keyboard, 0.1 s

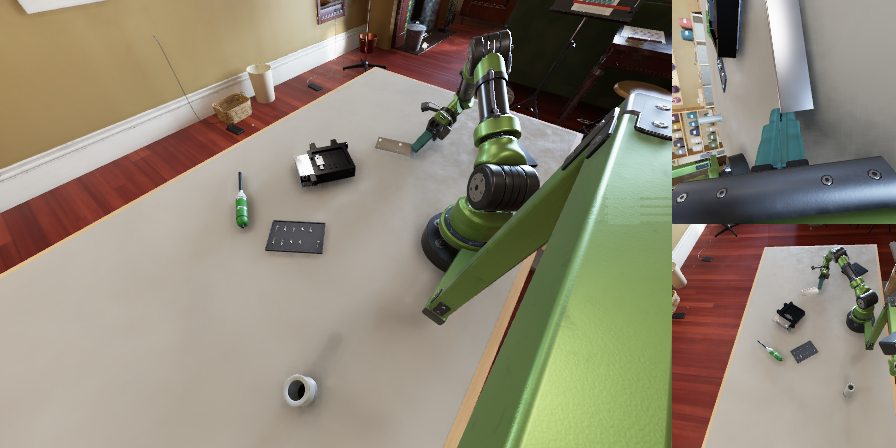R 278 512 708, -71 49 -50, 21 83 52, 0. Camera 537, 0 81 59, 100 0 0

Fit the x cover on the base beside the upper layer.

> a2 r9 s7 k1 l1 x1
